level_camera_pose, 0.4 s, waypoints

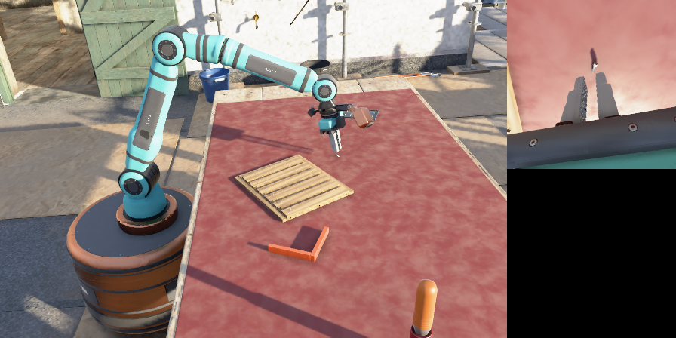R 238 791 1512, 17 98 -12, 54 1 84, 13. Base. Camera 832, -4 49 87, 100 8 0
R560698628517598488554501584013 B500500500

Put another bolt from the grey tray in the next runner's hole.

R560698629522594475572501569016
